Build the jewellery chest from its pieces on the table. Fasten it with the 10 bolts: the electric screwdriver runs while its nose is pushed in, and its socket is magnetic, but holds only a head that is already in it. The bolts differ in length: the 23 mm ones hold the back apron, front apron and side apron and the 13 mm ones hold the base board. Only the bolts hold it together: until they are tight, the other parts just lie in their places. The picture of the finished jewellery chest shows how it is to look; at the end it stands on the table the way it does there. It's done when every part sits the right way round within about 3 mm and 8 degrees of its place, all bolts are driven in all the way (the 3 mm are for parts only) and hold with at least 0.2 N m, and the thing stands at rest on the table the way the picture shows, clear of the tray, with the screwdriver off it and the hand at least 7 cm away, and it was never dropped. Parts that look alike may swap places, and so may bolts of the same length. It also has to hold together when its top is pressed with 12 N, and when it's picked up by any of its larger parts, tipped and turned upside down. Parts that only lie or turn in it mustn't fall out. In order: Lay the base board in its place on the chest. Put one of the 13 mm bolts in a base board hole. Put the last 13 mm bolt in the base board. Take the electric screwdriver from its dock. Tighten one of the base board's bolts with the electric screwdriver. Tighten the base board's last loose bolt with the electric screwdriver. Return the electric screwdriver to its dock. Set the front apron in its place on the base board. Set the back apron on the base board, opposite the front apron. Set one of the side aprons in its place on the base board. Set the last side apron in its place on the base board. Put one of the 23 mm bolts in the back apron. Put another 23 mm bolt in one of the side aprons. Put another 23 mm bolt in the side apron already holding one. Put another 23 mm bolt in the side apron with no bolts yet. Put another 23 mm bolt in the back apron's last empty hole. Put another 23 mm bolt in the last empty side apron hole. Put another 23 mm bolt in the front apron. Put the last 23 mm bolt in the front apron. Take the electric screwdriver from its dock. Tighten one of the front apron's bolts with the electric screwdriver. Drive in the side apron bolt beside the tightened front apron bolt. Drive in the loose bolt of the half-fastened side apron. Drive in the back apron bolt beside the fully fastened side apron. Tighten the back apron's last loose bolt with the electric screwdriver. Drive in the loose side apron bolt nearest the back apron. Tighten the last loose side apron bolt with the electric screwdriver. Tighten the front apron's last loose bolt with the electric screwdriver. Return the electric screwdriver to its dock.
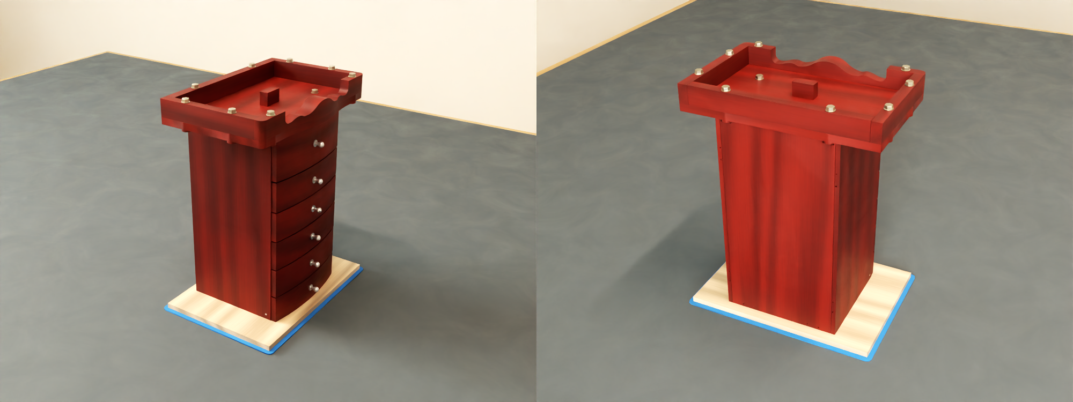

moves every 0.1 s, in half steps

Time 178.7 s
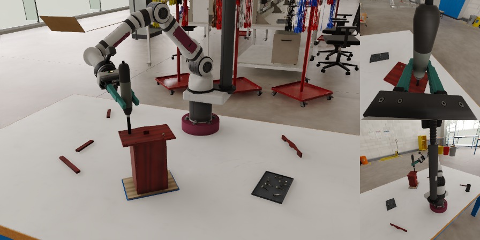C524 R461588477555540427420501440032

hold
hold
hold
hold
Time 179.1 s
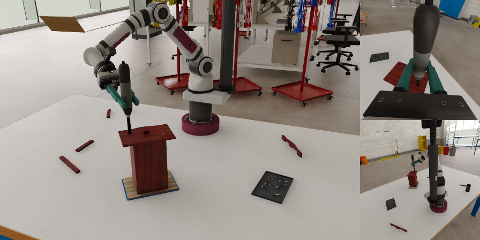C524 R461588477555540427420501440032

hold
R500510500
hold
hold
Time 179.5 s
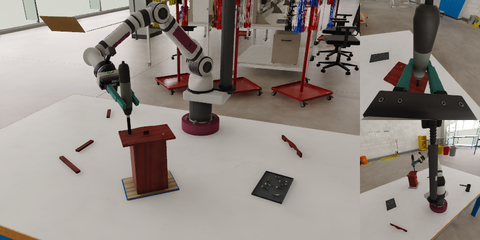C524 R461588477555540427420501440032

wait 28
R500506500
R500498500
R502492502
R504484500
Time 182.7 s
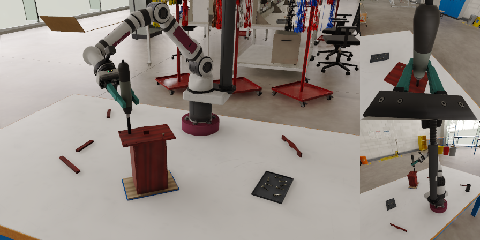C524 R461587477555540427420501440032

R510478499
R533472496
R557478492
R580484489
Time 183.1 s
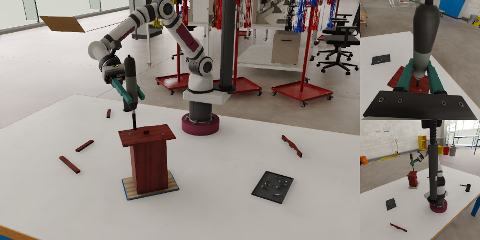C524 R467583476555541427420501440032

R594490488
R590496490
R576502490
R547508493
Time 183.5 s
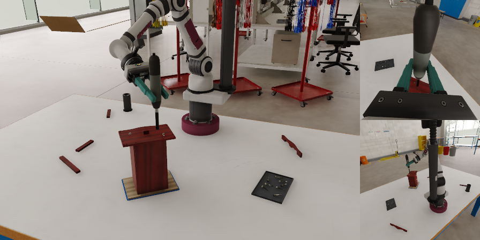C524 R483583474555541427420501441032

R523508496
R506504499
R502500500
hold
hold
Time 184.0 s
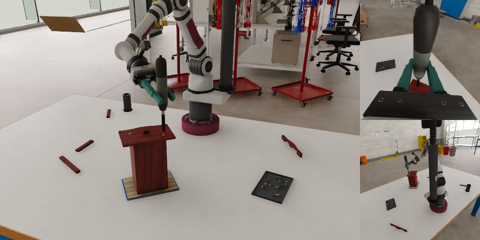C524 R488584474555541427420501440032

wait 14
R500500500
R500504498
R500508498
R500510498
R500512500
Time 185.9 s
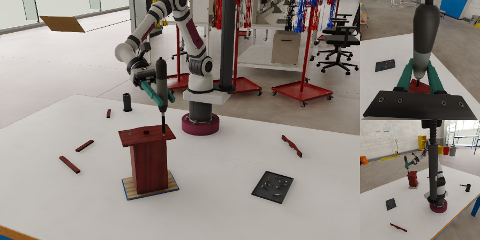C524 R488586473555541427420501440032

R500512500
R500514502
R500512500500500500500
hold
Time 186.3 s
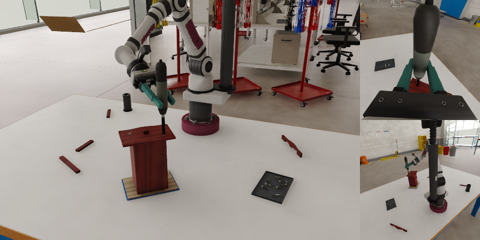C524 R487587473555541427420501440032

R500506500
R500508500
hold
R500508500
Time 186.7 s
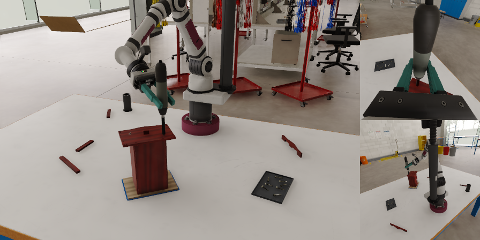C524 R487587473555540427420501440032

R500510500
hold
hold
hold
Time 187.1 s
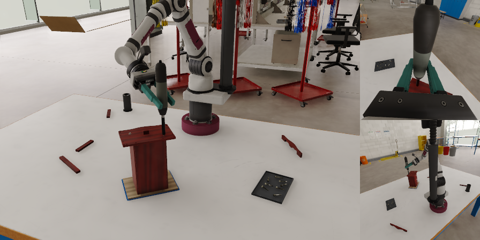C524 R487588473555540427420501440032

hold
R500510500
hold
hold
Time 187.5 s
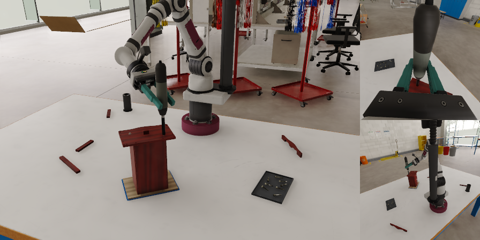C524 R487588473555540427420501440032

R502510500
hold
hold
R500510498
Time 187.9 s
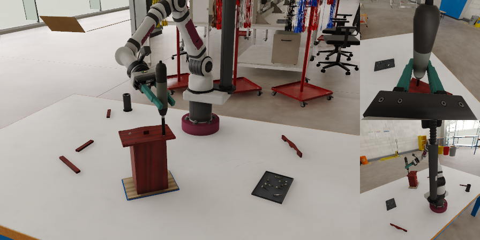C524 R487588473555540427420501440032

hold
R500510500
hold
hold
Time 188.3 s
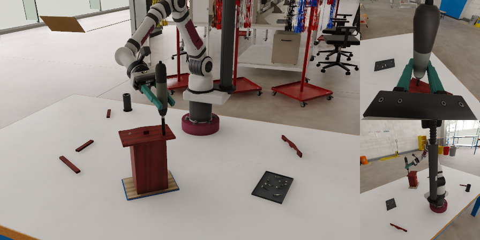C524 R487588473555540427420501440032

hold
R500510500
hold
hold
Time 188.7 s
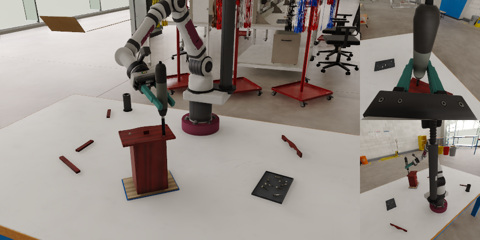C524 R487588473555540427420501440032

R502510498
hold
R500510500
R500510500
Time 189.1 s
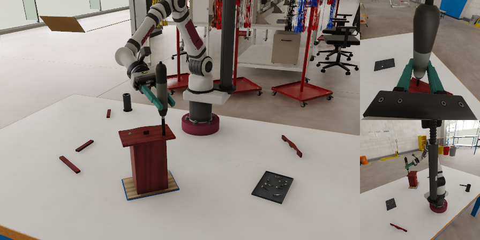C524 R487588473555541427420501440032

hold
hold
hold
hold
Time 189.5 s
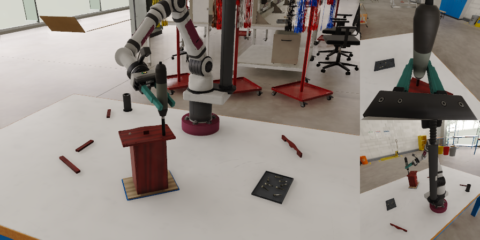C524 R487588473555540427420501440032

R500510500
hold
hold
R500512498
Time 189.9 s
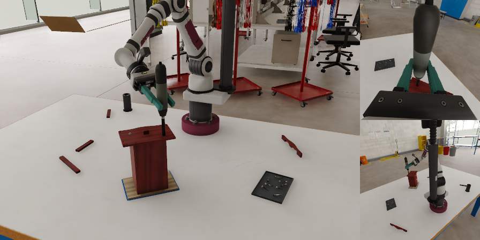C524 R487588473555540427420501440032

hold
hold
R500510500
hold
